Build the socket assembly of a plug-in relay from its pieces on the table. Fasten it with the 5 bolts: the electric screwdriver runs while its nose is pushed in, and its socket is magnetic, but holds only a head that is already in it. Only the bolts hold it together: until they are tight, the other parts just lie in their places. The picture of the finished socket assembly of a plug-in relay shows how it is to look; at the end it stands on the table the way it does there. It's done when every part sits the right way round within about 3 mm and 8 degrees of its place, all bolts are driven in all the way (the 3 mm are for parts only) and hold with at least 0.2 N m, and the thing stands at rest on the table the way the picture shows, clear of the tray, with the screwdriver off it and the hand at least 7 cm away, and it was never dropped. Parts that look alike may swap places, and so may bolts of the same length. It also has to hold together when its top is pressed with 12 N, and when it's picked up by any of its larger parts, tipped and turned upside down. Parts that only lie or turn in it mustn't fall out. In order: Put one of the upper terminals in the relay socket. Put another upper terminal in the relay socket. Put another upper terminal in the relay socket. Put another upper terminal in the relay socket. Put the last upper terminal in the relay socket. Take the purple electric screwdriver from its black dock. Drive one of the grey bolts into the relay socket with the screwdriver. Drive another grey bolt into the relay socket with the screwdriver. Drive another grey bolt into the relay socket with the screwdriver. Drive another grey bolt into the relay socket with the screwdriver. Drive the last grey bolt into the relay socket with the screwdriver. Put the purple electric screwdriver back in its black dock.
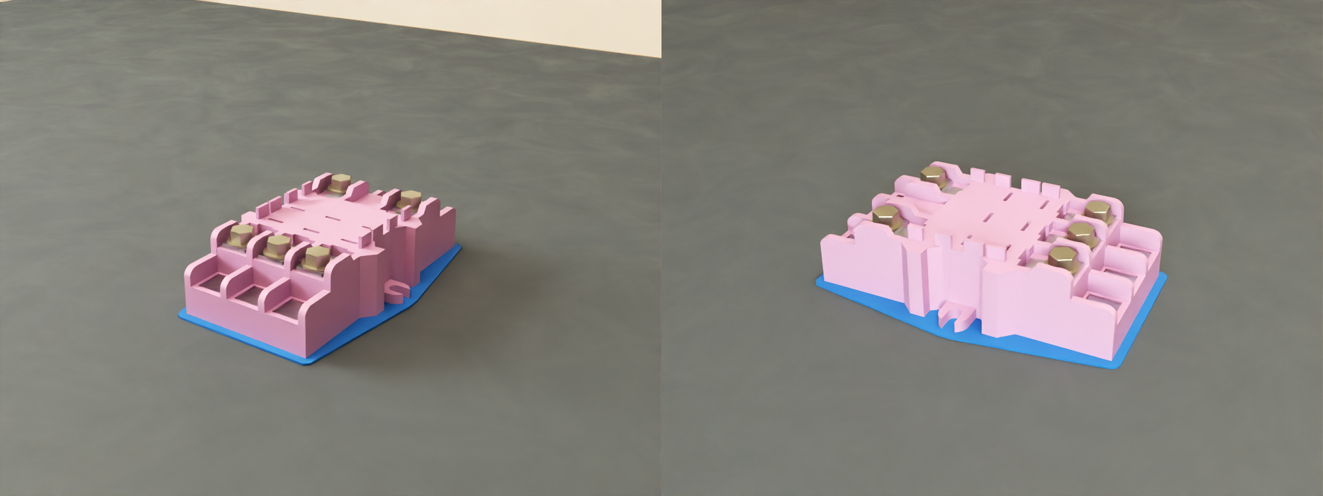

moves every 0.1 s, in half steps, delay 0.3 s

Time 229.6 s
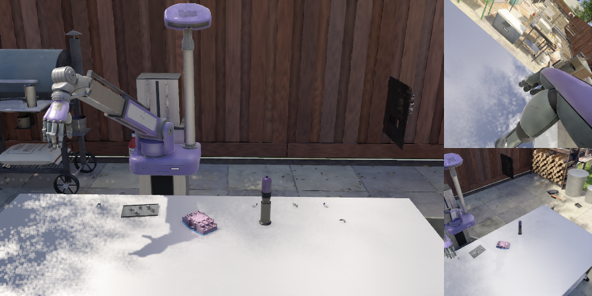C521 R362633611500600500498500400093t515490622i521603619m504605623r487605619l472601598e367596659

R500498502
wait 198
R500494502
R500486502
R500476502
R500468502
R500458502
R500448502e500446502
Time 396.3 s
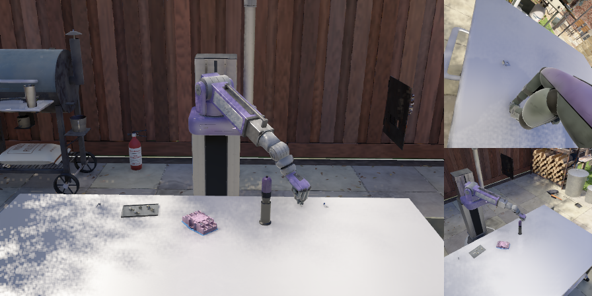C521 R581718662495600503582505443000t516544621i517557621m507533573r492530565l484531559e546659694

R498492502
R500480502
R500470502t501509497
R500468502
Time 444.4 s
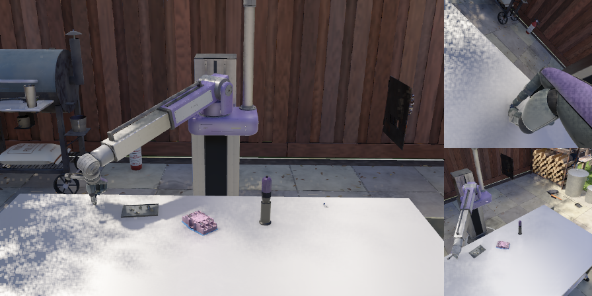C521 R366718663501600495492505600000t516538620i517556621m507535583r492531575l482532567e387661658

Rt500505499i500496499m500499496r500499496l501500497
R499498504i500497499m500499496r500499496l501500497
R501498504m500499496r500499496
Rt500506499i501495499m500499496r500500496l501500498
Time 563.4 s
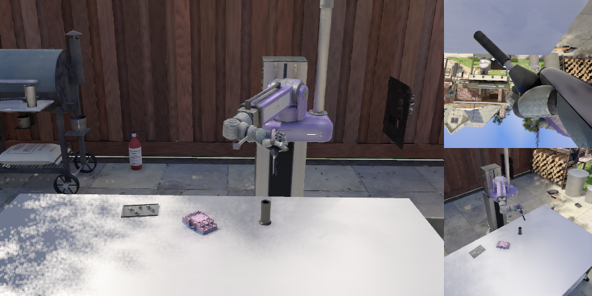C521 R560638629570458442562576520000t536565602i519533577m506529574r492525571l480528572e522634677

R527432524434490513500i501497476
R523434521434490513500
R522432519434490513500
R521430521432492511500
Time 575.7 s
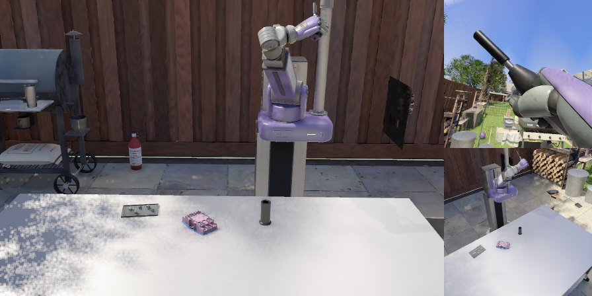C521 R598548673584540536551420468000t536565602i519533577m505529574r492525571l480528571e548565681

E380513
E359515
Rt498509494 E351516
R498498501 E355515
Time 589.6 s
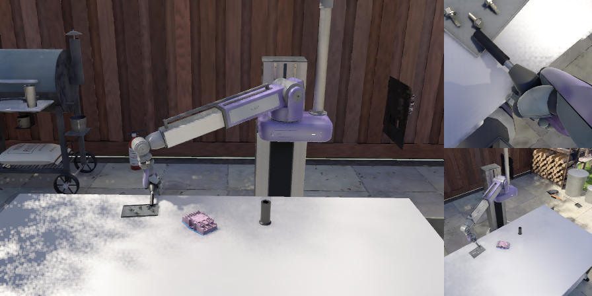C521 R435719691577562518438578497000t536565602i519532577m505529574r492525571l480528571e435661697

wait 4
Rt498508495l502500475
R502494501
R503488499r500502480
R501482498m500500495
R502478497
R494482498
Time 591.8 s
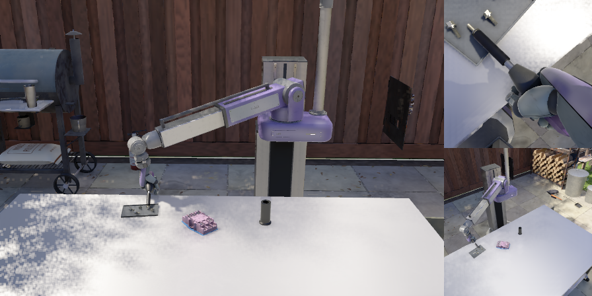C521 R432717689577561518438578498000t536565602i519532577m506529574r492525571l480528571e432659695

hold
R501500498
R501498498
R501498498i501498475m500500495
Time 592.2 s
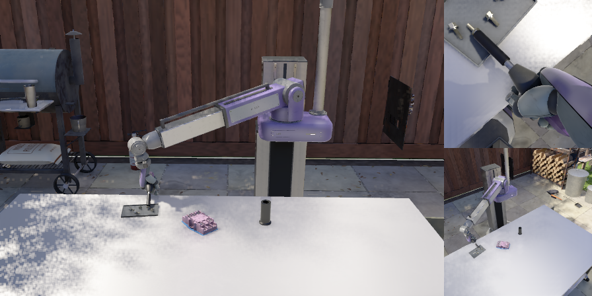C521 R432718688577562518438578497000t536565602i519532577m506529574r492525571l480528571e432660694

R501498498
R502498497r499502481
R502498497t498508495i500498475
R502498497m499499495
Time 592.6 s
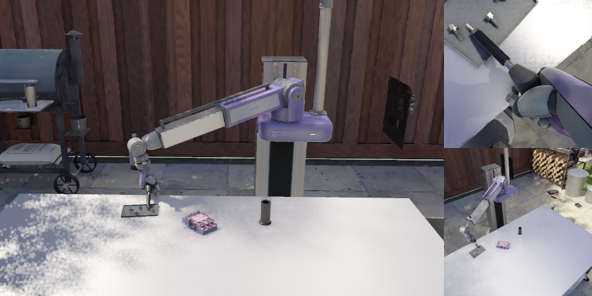C521 R432718688577562518438578497000t536565602i519532577m506529574r492525571l480528571e432660694

R502498497l502500475
R502498497
R502498497r500502481
R502496497
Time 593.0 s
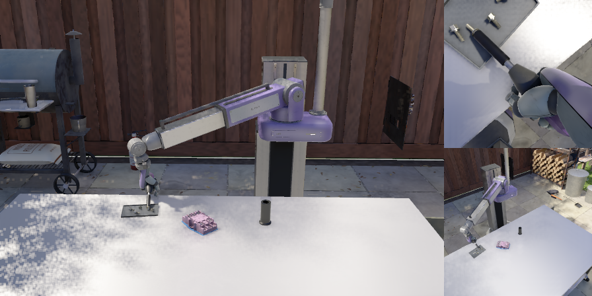C521 R432719687577562518438578497000t536565602i519532577m506529574r491525571l480528571e432660693

R502494497
R502494497m501500494
R501494496
R501494496
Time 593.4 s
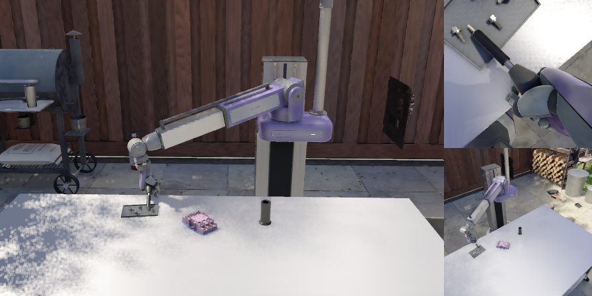C521 R432719686577562518438578497000t536565602i519532577m505529574r491525571l479528571e433660693

R501494496
R502494497
R502492497r501502481
R501490498
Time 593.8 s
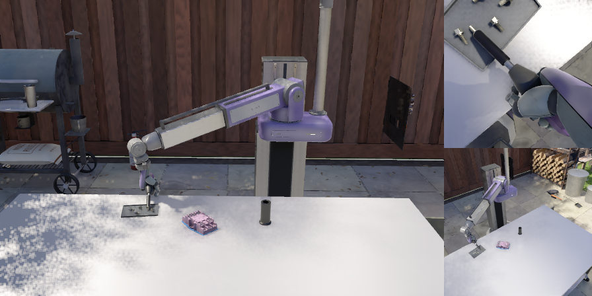C521 R432718685577562518438578497000t536565602i519532577m506529574r492525571l479528571e432660692

R500488500l503500475
R494484501
R487480505
R480480508r500502481
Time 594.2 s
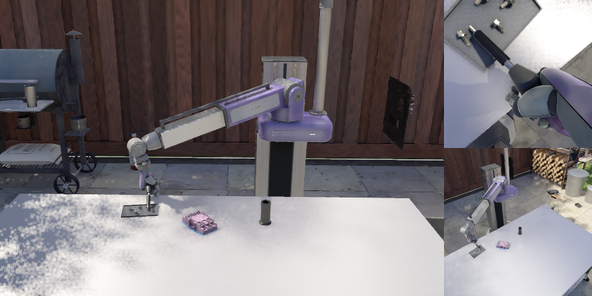C521 R432717685577562518438578497000t536565602i519532577m506529574r492525571l480528571e433659691

R480482508
R485486507
hold
R499496502
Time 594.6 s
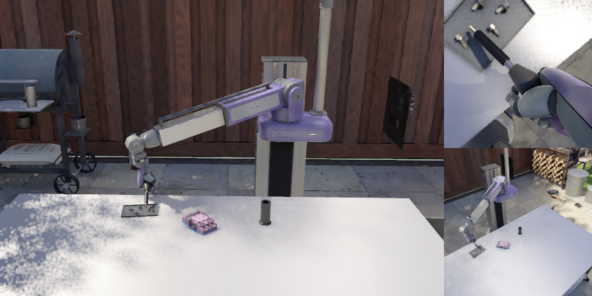C521 R430714686577562518438578497000t536565602i519532577m506529574r492525571l480528571e430657692

Rm500500495
hold
hold
hold
hold
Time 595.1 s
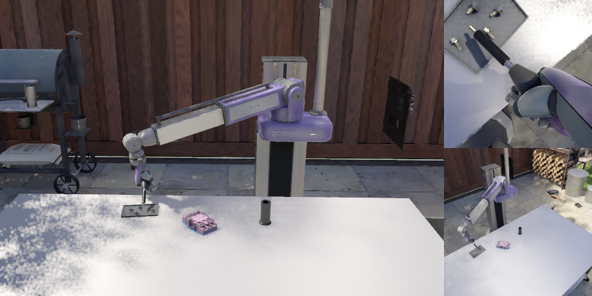C521 R428713686577561518438578497000t536565602i519532577m506529574r491525571l480528571e428656692

hold
Rr499502481
Rt498509494
hold
hold
Ri499498475r500502481
Rt498508495
hold
Ri500498475l502500475
hold
Rm499499494
hold
hold
hold
Rm500500495
Rm501500495r501502481
hold
hold
Rl503501475
hold
Rr500502481
Ri501498475
hold
hold
Ri500498475
Rl502500475
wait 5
Rr499502481
hold
hold
hold
Rt497508495r500502481
hold
hold
hold
hold
Rl503501475
R503494499
R504490498501498503500
R510482492505494506500
R523470477514486512500
R539460461523478519500r501502481
R552450446534468528500
R562446436540462533500l502500475
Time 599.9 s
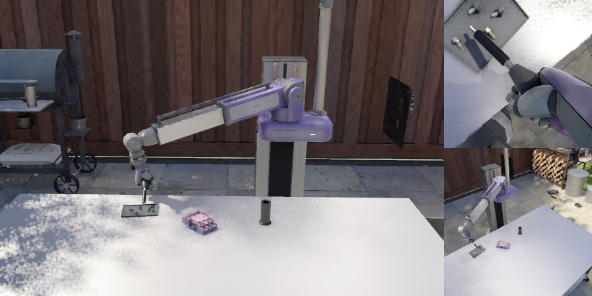C521 R428712686576562520437578498000t536565602i519532577m506529574r492525571l480528571e430654691

R566442429543458537500m500499494
R567442428543458537500t498507495
R568444430541458539500r500502481
R567446432539458539500
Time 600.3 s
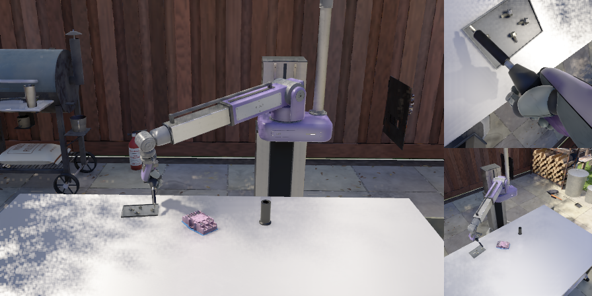C521 R437704677558566547425566499000t536565602i519532577m506529574r492525571l480528571e448647671

R567450435537458541500t498507496i499498475
R568452438537458541500
R567452439536458542500
R560454445535460541500
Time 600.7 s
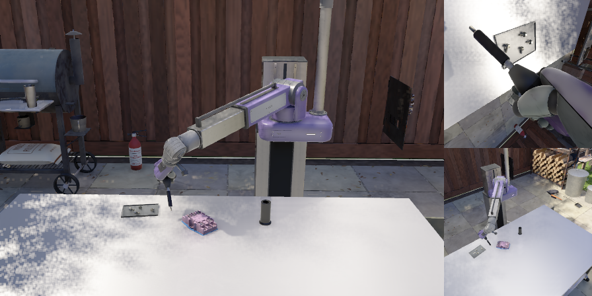C521 R449692664522559578411545492000t536566601i519532576m506529574r492525571l480527571e477645649

R557462450530462541500i500498475
R550474457525468534500l503501475
R534492468517478524500
R520508482510488514500m500500495
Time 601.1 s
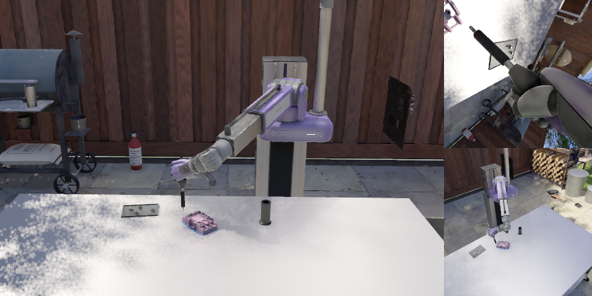C521 R460682652483537591406522473000t536565602i519532576m505529574r492525571l479527571e506650637

R506514495504494505500
R500512500
Rr499502481
R499500502
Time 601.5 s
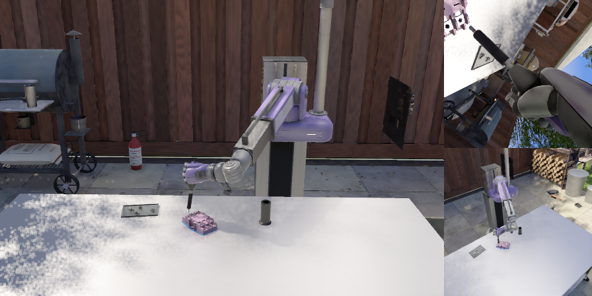C521 R467680645462519591409509460000t536565602i519532576m505529574r492525571l480528571e520658634

Ri501498476
hold
Rl502500475
R500498503497500498500r500502481
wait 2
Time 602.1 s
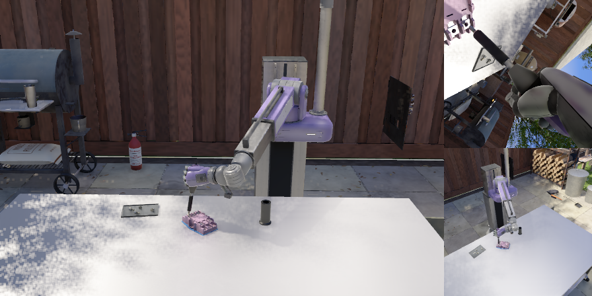C521 R467682645461518590409509459000t536565602i519532576m505529574r491525571l480528571e520660634

hold
hold
Ri500498475
Rl503501475
hold
Rr501502481
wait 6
Rr500502481
hold
Rl502500475
hold
hold
Rt499508495
hold
Rr499502482
Ri499499476
hold
R500498500t498508495l503501475
R500504500m501500495
R500508500
R500508500
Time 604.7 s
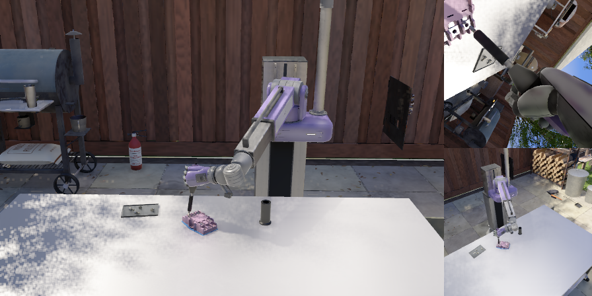C521 R467682645461519590409510459000t537565602i519532576m505529574r491525571l479527571e520660634

R499504502i500498475r500502482
R501500503t497508495
R502500504m500500495
R502498504
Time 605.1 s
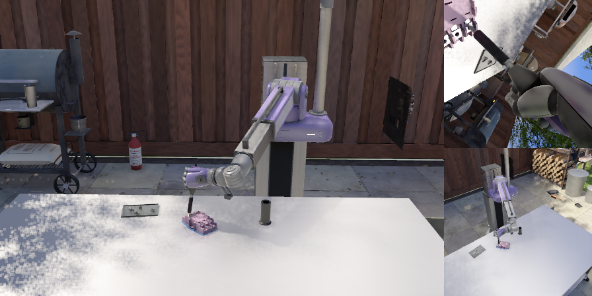C521 R467683644461519590409510459000t537565602i519532576m506529574r491525571l480528571e520661633

R504500505
hold
R502498504i501498476r501503482l502500475
R502496504
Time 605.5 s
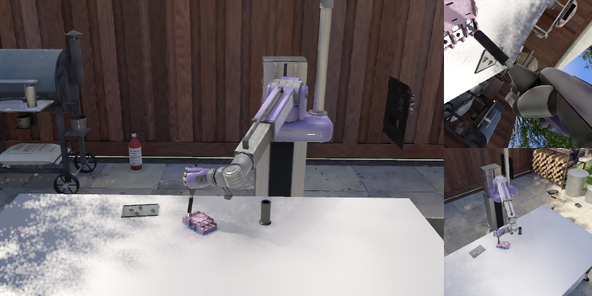C521 R467684645461520590409509459000t536565602i519532576m506529574r492525571l480528571e520661634

hold
R502498501
R500500500m500500495
hold
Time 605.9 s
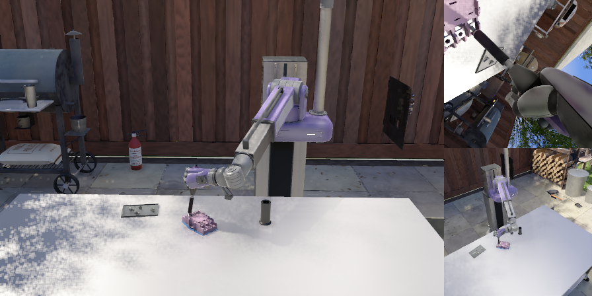C521 R467684645461519590409510459000t536565602i519532576m506529574r492525571l479527571e521662634

Rr500502481
Ri500498476l503501475
hold
Rm499499495r499502482
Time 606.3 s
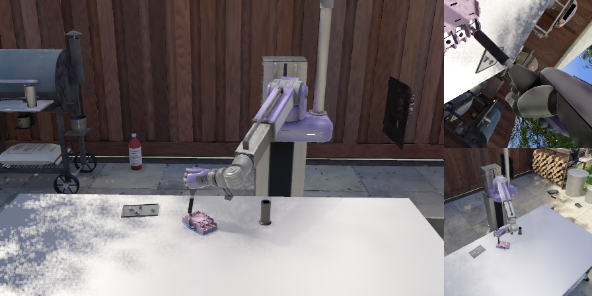C521 R467684645461519590409509459000t536565602i519532576m506529574r492525571l479527571e521662634

hold
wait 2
R496496499503500495500m500500495
R487496494507500490500
R481494489509500487500m501500495
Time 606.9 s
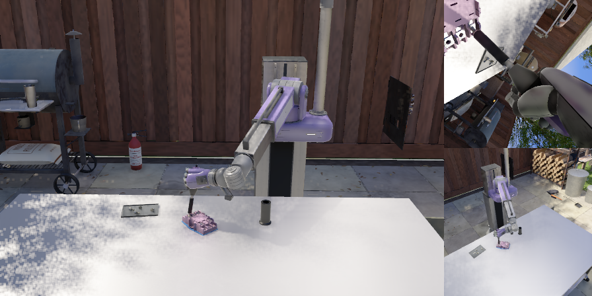C521 R467684645461519590409509459000t536565602i519532576m505529574r491525571l480528571e521662634

R479494488510500485500l502500475
R482494487510498485500r500502481
R483494486510498485500
R490496490507500490500
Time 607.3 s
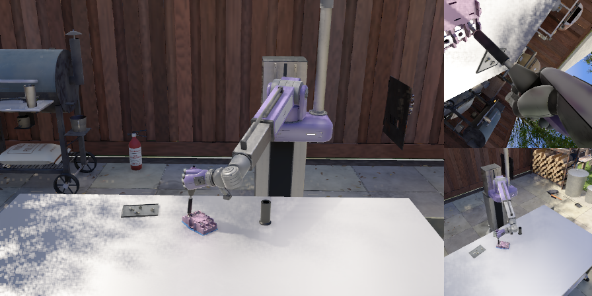C521 R465684644463517591410516460000t536565602i519532576m505529574r491525571l480528571e518661632

R495500497
R501502503
R502502504r501503482
R501500503498500499500l503501475
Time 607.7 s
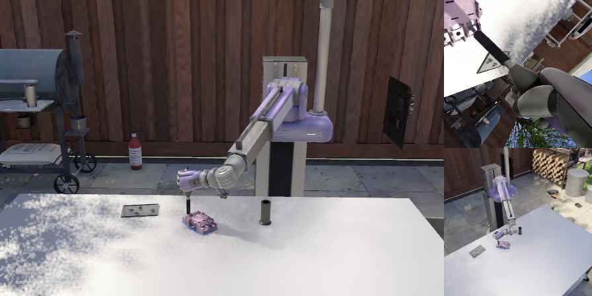C521 R462683641464513592412527461000t536565602i519532576m506529574r492525571l479527571e513660628

R501498503
hold
hold
Ri499499476
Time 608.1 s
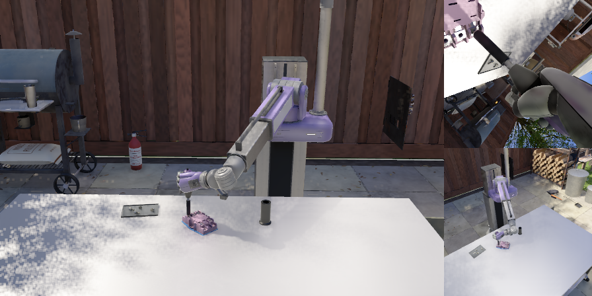C521 R462684641464513592412528462000t536565602i519532576m506529574r492525571l480528571e513661628

Rr500502481
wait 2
Ri500498476
R500500500r499502481
R500504500
R502506501m500499496
R501506503
R501504503i501498476
R499504504l502500475
R499504504r500503481
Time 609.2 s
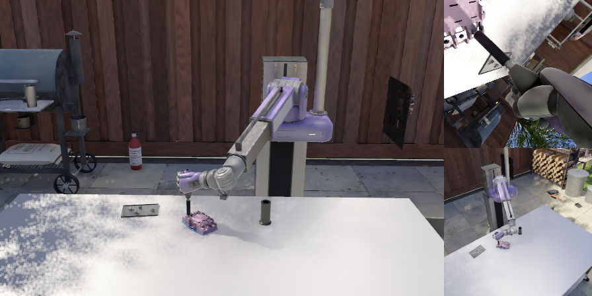C521 R462685641464514592412528461000t536565602i519532576m506529574r491525571l479528571e513661628

R499504504
R498504503t498508495m500500495r501503481
R496504502
R497504500l503501475
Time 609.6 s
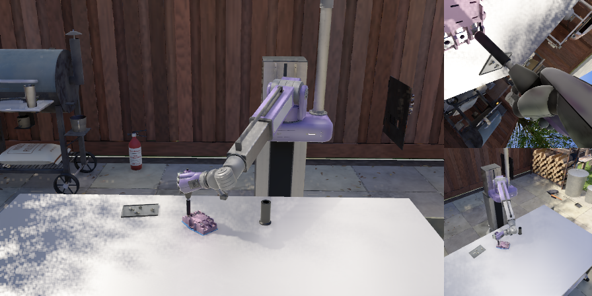C521 R462685641464515592412527461000t536565602i519532576m505529574r491525571l479527571e513661628

R498504499
hold
R501504498
R502504501
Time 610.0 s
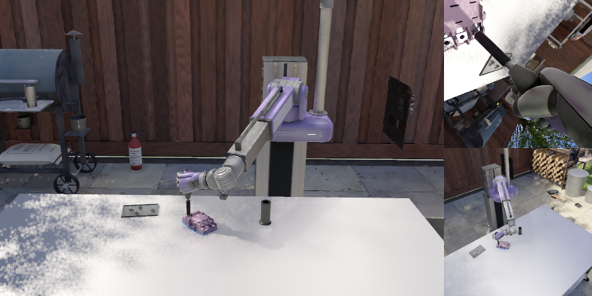C521 R461686641464515592412528461000t536565602i519532576m505529574r492525571l479527571e513661628

hold
R501504503
Ri500499476
R499506502
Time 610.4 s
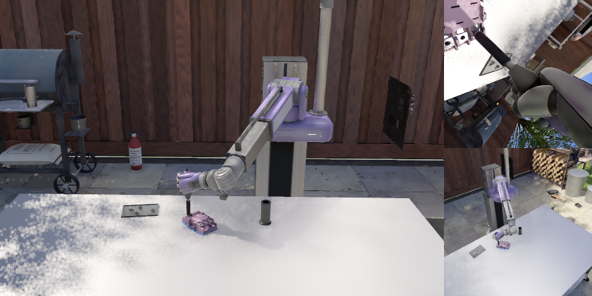C521 R461686641464515592412528461000t536565602i519532576m505529574r492525571l479527571e513661628

Rr500502481
hold
hold
hold
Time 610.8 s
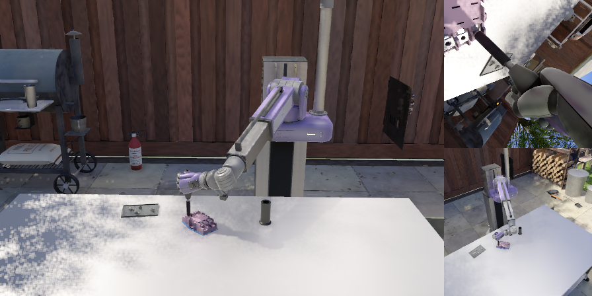C521 R461686641464515592412528461000t536565602i519532576m505529574r492525571l479527571e513662628

R501504503
R501506503
hold
hold
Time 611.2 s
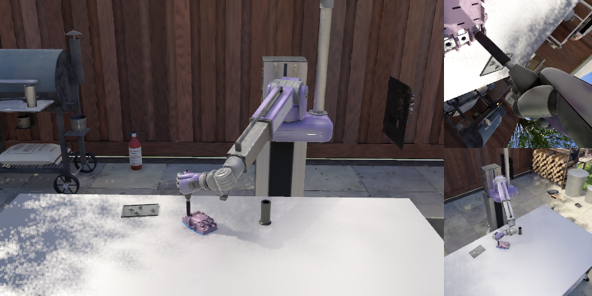C521 R461686641464515592412528461000t536565602i519532576m505529574r492525571l479527571e513662628

hold
R499504502
hold
R499506502
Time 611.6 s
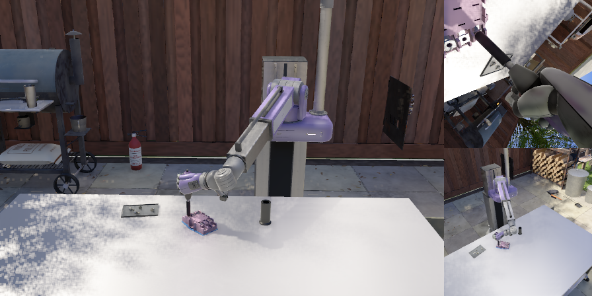C521 R462687641464515592412528461000t536565602i519532576m505529574r492525571l479527571e513662628

Rm501500496
hold
R501504503
hold
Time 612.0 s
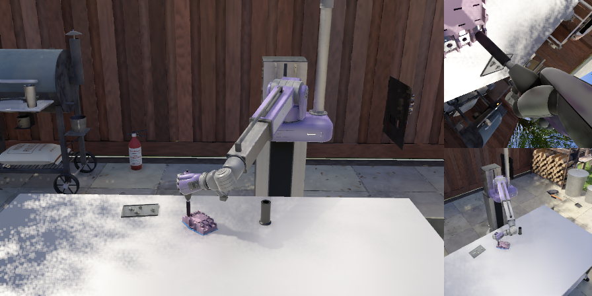C521 R461687641464515592412528461000t536565602i519532576m505529574r492525570l479527571e513662628

hold
R499506502
hold
Rm500500495
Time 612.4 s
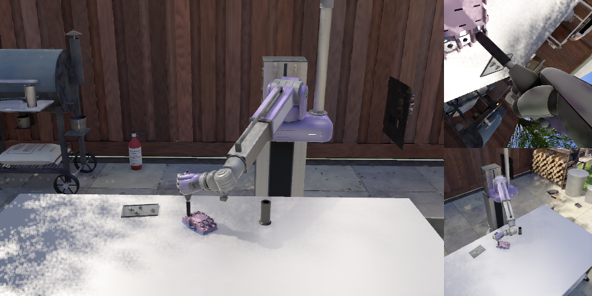C521 R461687641464515592412528461000t536565602i519532576m506529574r492525570l479527571e513662628

hold
hold
Rl502500475
R501506503
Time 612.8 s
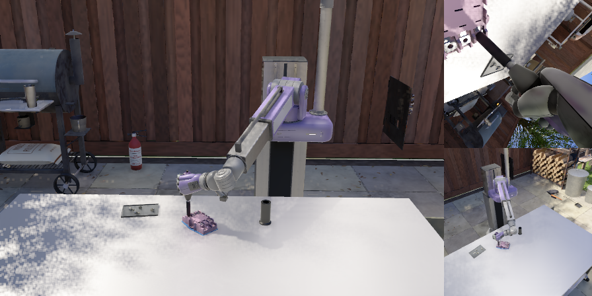C521 R461687641464515592412528461000t536565602i519532576m506529574r492525570l479527571e513662628

hold
hold
R499506502
Rm500499495l503501475
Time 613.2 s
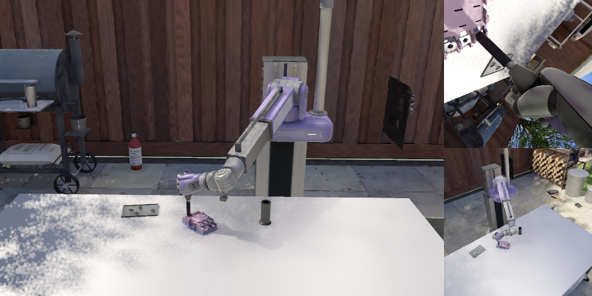C521 R461687641464515592412528461000t536565602i519532576m506529574r492525570l479527571e513662628

hold
hold
Ri501498476
hold
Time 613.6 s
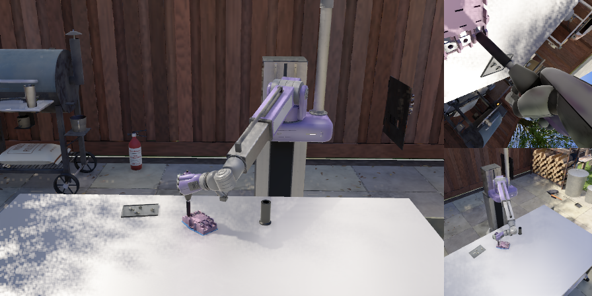C521 R461687641464515592412528461000t536565602i519532576m506529574r492525570l479527571e513662628

hold
hold
hold
R500504500
